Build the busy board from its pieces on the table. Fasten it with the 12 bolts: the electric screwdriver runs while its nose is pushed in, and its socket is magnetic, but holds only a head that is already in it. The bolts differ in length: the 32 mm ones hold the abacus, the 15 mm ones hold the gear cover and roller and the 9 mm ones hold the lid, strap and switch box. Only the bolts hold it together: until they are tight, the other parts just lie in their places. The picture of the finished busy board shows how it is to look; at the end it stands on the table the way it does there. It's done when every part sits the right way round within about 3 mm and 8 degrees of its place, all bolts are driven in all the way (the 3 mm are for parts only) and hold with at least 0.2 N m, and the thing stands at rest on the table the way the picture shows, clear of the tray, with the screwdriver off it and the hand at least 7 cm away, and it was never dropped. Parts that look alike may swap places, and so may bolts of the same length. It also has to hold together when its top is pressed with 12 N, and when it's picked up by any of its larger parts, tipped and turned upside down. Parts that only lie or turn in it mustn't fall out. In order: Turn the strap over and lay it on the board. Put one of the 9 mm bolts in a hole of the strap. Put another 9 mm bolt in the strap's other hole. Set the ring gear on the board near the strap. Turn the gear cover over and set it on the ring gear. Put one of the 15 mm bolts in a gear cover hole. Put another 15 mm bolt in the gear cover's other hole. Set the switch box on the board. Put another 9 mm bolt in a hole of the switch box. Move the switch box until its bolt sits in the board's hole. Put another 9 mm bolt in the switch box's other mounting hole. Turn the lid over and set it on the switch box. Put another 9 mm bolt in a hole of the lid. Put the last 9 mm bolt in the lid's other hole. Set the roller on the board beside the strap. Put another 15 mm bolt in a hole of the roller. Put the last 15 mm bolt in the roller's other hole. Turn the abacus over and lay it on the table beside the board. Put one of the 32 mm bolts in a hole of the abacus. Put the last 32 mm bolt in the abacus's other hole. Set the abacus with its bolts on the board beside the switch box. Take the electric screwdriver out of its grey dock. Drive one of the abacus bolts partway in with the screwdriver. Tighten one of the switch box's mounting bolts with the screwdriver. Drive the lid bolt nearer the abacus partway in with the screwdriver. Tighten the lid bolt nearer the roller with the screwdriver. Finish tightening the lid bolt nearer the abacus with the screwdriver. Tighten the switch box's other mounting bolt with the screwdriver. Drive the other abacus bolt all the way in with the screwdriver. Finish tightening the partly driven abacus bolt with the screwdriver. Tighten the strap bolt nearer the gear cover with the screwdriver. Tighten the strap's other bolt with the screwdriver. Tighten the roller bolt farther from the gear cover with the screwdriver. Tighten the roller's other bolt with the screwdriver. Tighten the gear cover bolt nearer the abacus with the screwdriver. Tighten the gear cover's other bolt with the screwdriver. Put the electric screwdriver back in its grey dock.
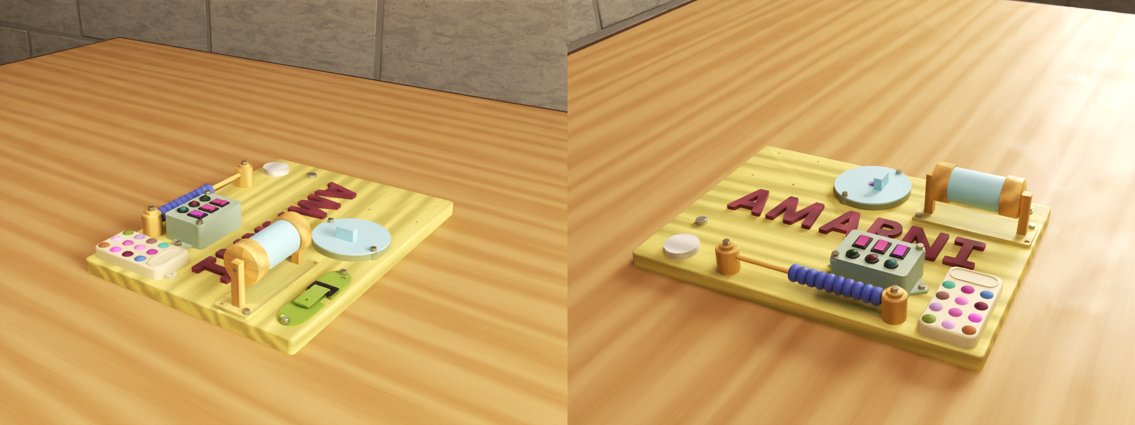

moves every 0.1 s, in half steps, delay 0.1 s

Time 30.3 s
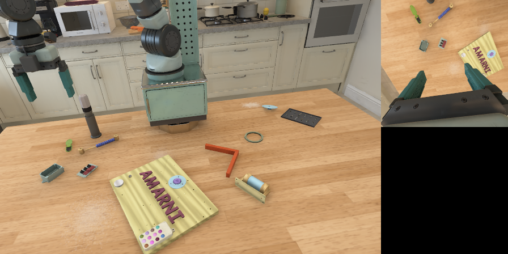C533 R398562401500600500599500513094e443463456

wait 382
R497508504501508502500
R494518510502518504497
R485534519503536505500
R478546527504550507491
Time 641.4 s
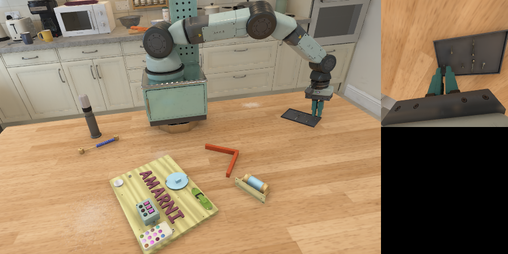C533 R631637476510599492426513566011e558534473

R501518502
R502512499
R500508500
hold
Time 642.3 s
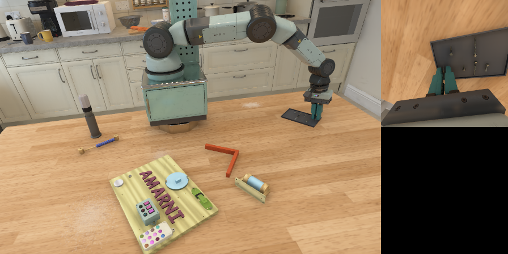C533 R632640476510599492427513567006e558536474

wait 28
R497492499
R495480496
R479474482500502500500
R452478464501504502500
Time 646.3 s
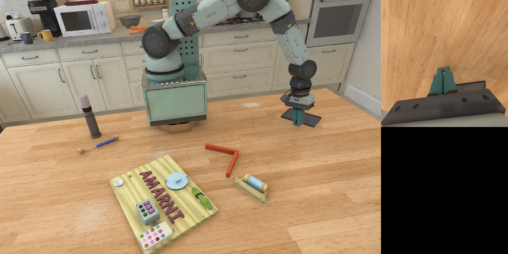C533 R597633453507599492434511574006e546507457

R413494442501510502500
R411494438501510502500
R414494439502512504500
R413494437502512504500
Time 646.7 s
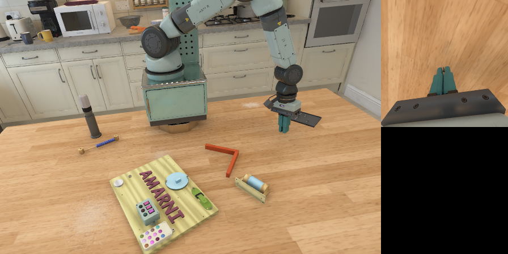C533 R579632441505600492439510579006e538500450

R413496437501512502500
R416500438501514502500
R417500435501514502500
R417496433502514504500
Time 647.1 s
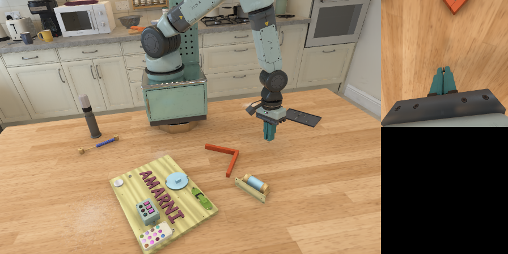C533 R561631428503600492447508584006e530496441

R416496431504514503500
R414500426503516501500
R415502427503516501500
R414500430501516502500
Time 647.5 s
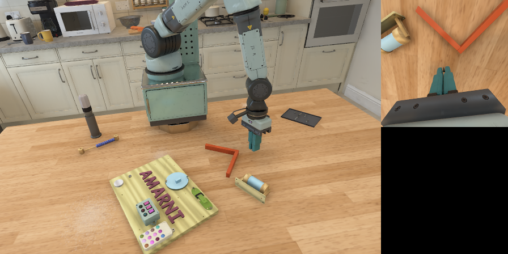C533 R543631413501600494456506590006e518495428

R412500435501516502500
R411500443503516501500
R408500449503516501500
R402498454503516501500
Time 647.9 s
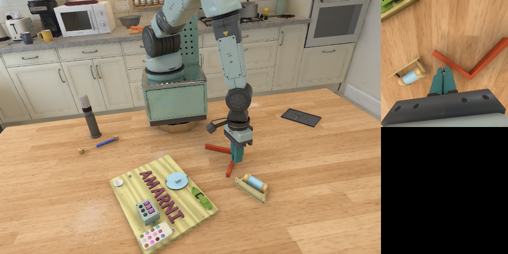C533 R525631400500600496467504594006e503495418

R396498469503516501500
R392498487503514501500
R392498505502514499500
R394498517502514499500
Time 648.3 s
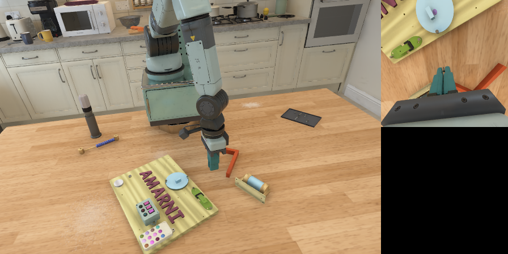C533 R504631395499600498477502597006e488493414

R394500526503516501500
R402504533503514501500
R424514531502512499500
R444524527502510499500
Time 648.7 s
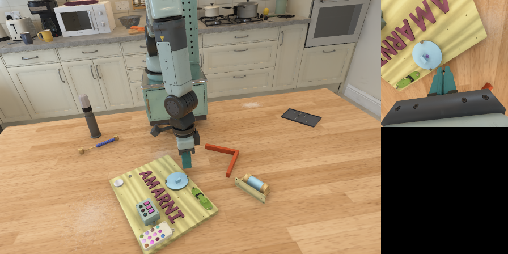C533 R483631401500600499487501599006e479492413

R466528518
R486526507500502500515
R497516504500500500508
R500506500
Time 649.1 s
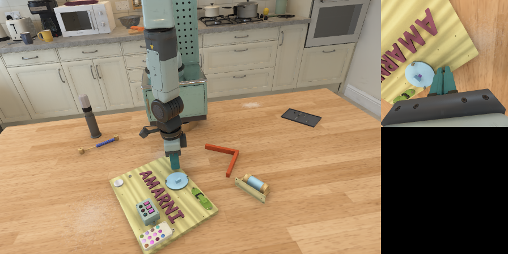C533 R477637404500600500491500600010e479497410

hold
hold
hold
hold
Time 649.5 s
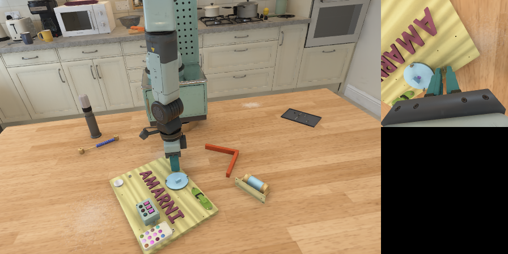C533 R477637404500600500490500600014e480497410

R500494500499500503500
R501488502499500507500
R501484502501500515500
R499484503501500524500
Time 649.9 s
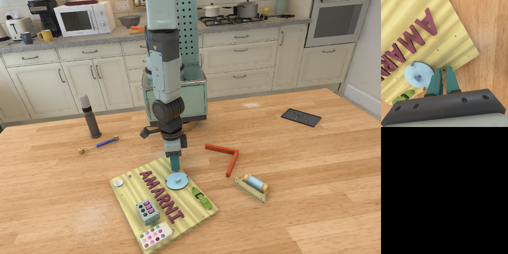C533 R477635404497600499490500600014e485495412

R500488500499500532500
R500492500497500538503
R502494499499500541500
R502494499498500544506
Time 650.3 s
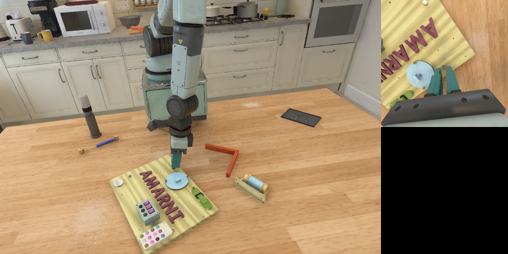C533 R477633404474597499490499600015e507497419

R503494501496500545500
R501496502495498543503
R503496501495498543500
R501494502495500543500
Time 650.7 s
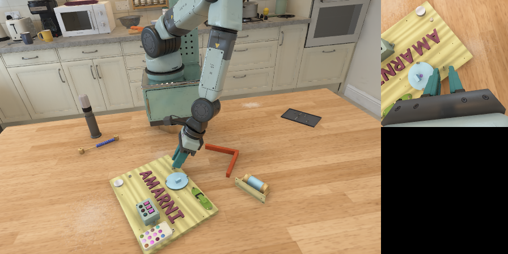C533 R477632404446584497491498600023e528507429

R503492501495500543500
R502492499494498541500
R504494500494498541500
R504494500494498541504e552572538
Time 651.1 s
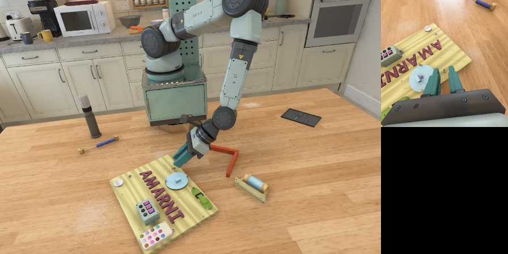C533 R478630404424564494491499600023e540519436

R504498500495498539500
R502502499494498532500
R500506500496498522497
R501506502498500517500
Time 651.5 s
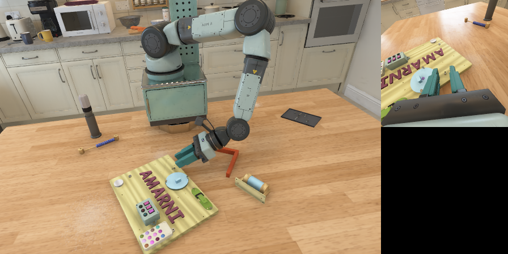C533 R479630404410543491490500599027e547532442

R503504501498500510500
hold
hold
hold
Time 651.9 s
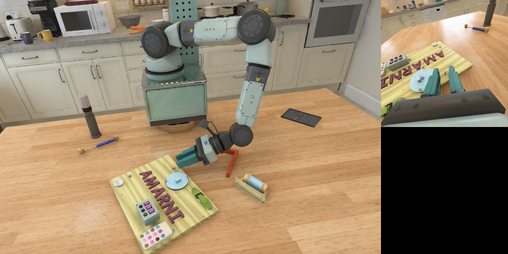C533 R479631404408537490490500599024e548535442

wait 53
R498500501500500500496
R495506498500498500500
R492510497500498500492
R489514497500496500500
R487512498
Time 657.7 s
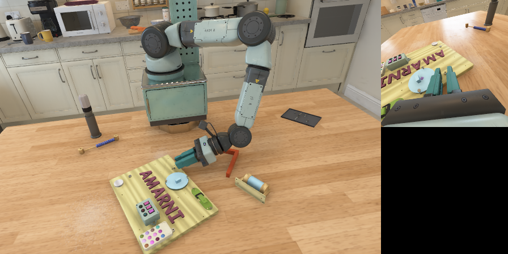C533 R478633404408538489488500599016e548537442

R486510498
R487508498
R490506498
R493504499500498500503
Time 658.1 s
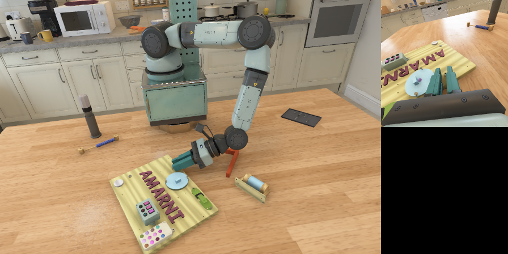C533 R475634404408537488488500599016e548539441

R496502500
hold
R500500500500500500481
hold
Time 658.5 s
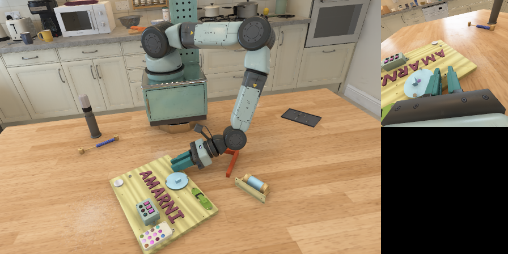C533 R474635404408537488487500599019e548540442

hold
hold
hold
hold
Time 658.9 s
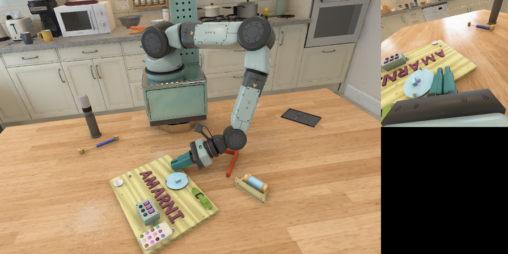C533 R474635404408537488487500599006e548540442

hold
hold
hold
hold
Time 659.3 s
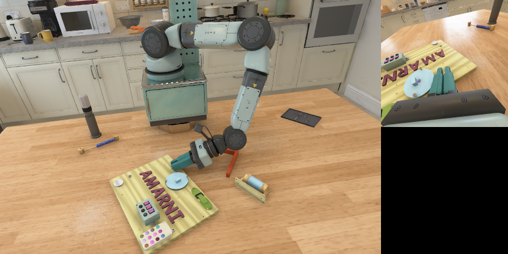C533 R474635404408537488487500599006e548540442

hold
hold
hold
hold
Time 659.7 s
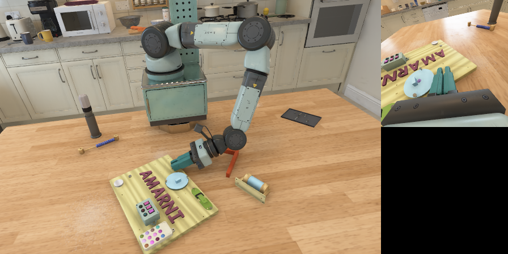C533 R474635404408537488487500599006e548540442

hold
hold
hold
hold
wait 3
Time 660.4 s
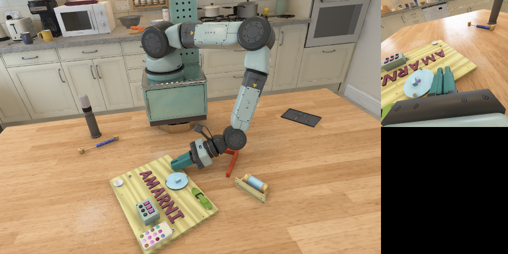C533 R474635404408537488487500599006e548540442

hold
hold
hold
hold
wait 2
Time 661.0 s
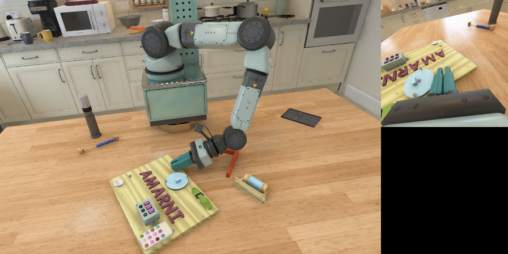C533 R474635404408537488487500599006e548540442

hold
hold
R497496499
R496486497499502498500
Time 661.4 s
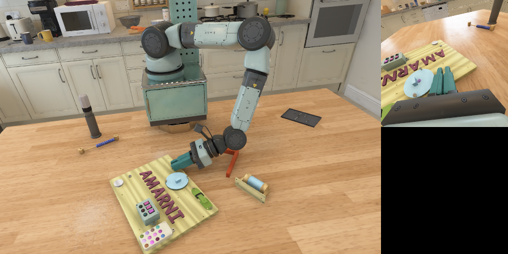C533 R474634403408537488487500599006e548540442

R494478492498504492500
R488478481493508483500
R482482471491514473500
R478482462487520466500
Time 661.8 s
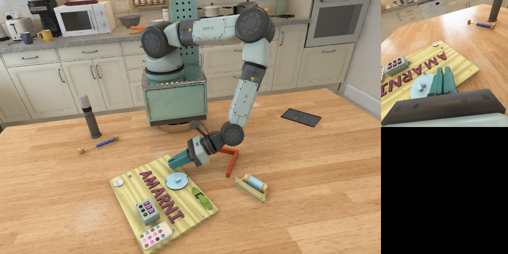C533 R472630400412547491493505600006e544531437

R475480457484522461500
R475482457483522459500
R478484457485522458500
R478488457485524458500
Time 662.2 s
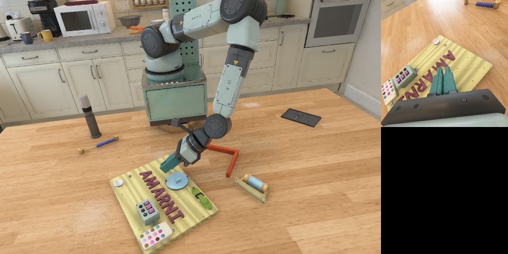C533 R467627391428569497512516598006e530514426

R477494456485526458500
R476496454485526458500
R478496453485526458500
R479496450486526460500
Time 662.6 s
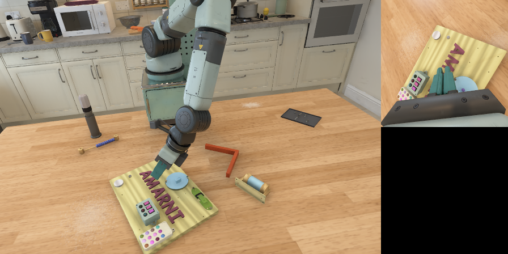C533 R462626382451587500535519592006e507502416

R479496450486526460500
R477492447488528459500
R477492447489528458500
R478494449489526458500
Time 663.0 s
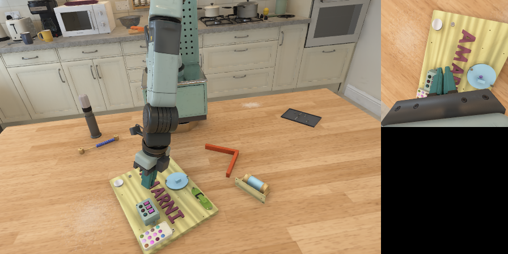C533 R458624371477597499557514581006e479496410

R479498450490526460500
R482498457491524466500
R485498467494518471500
R489500479496512479500
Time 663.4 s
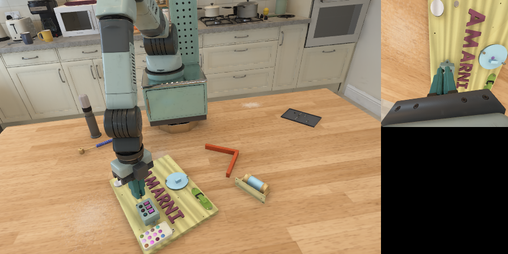C533 R454623362501600495571503570006e454497410

R493500486498508488500
R499500494499504494500
hold
hold
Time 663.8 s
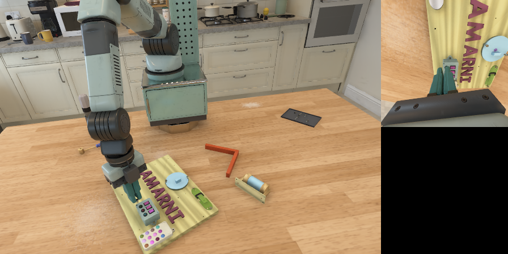C533 R453623361507600494574499567006e449498410

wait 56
R498504501
R497508504
R496510505
R497510506
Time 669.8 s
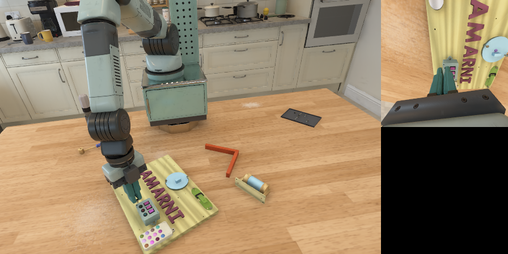C533 R452624361507600494574499568006e449498410

R497510506
R495510507
R494510505
R494510505
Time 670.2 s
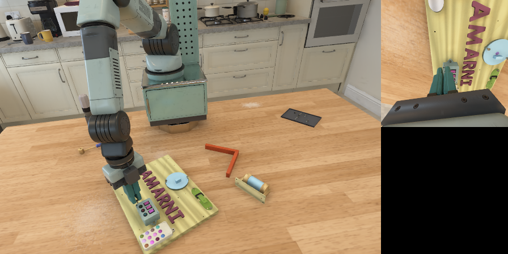C533 R451626362507600494574499568006e448499410

R496508505
R496508505
R496508502
R498510501
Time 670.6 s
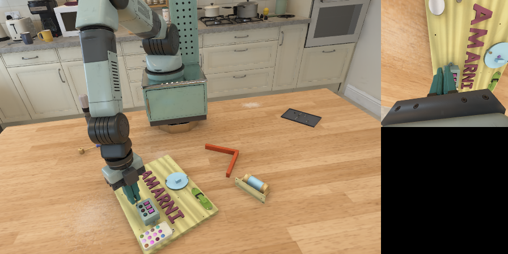C533 R450628363507600494574499568006e447500409

R500510500
R500508500
R500506500
R501506502
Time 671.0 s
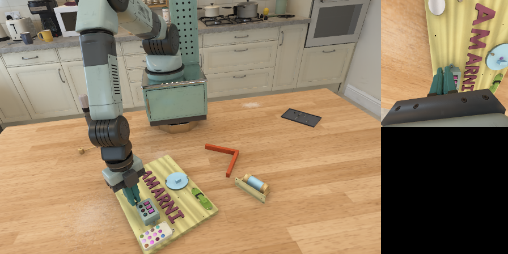C533 R450630363507600494574499568006e447502409

R501506502
R502504499
R502502499
hold
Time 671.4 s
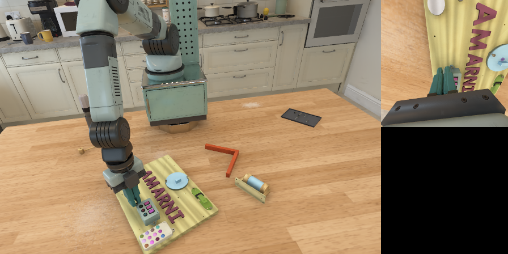C533 R450631363507600494574499568006e447502408

R500500500
hold
hold
hold
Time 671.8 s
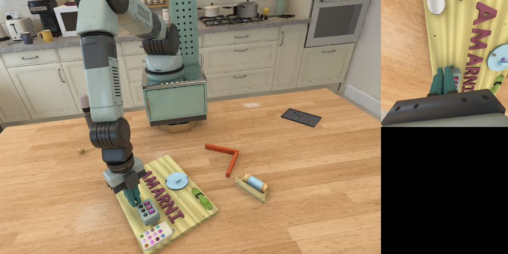C533 R450631363507600494574499568006e447502408

R500500500500500500516
hold
hold
hold
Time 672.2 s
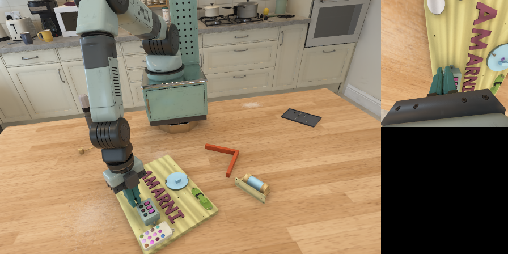C533 R450631363507600494574499568020e447502408

hold
hold
hold
hold
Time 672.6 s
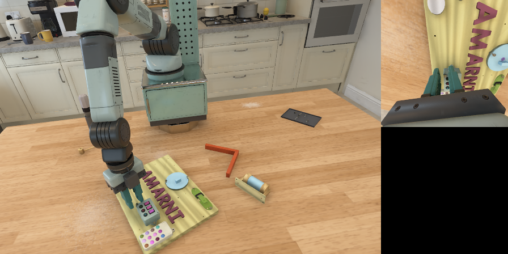C533 R450631363507600494574499568022e447502408

hold
hold
hold
hold
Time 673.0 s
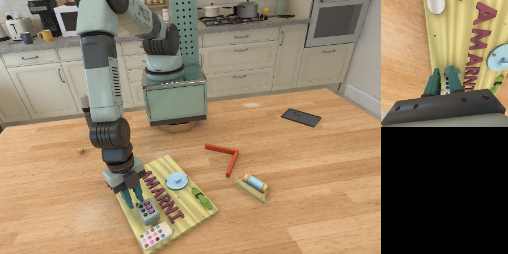C533 R450631363507600494574499568022e447502408

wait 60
R501494502
R504480500
R522472502500494500500
R550472505500486500500
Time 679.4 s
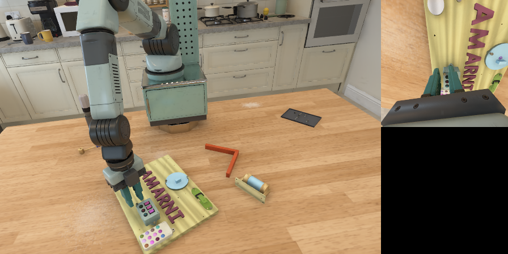C533 R452628363507600494573499569022e448500410

R578482511500480500500
R592496517501478502500
R600504522501474502500
R604506527501472502500
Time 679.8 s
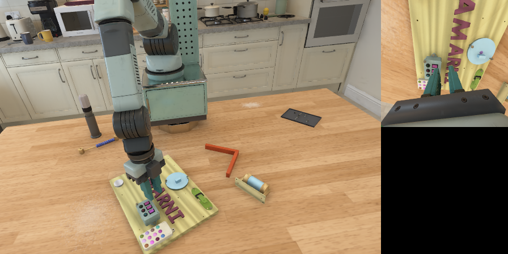C533 R470626367507600495561499579022e459497409

R605506529501472502500
R608504534501472502500
R605502537500472500500
R598502541500472500500
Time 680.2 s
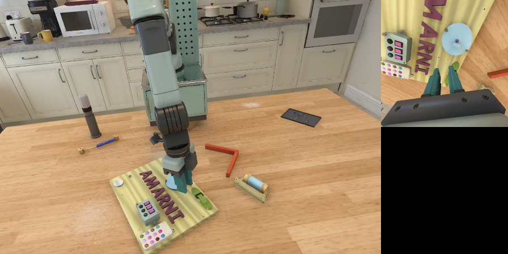C533 R492627373507600497544500590022e474496410

R599502547501472502500
R597502556501472502500
R600502563501470502500
R591504563501470502500
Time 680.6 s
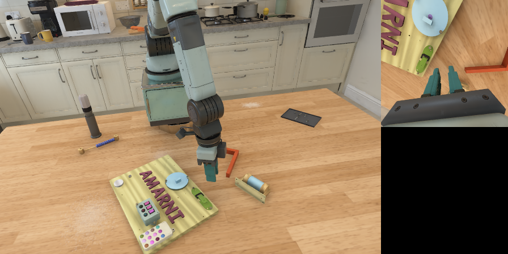C533 R512628385506600499524500597022e489495413

R591506563500470500500
R591508565500468500500
R590508568501468502500
R586506570501470502500
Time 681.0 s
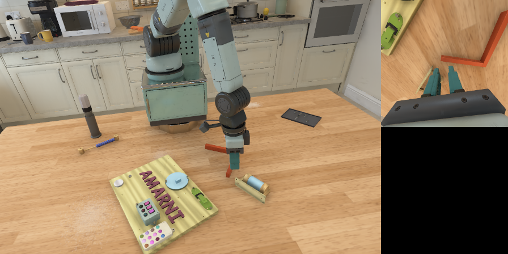C533 R531629398505600500502500600022e505495419

R586504570500470500500
R588504569498470501500
R587504567499470503500
R586508570501470502500
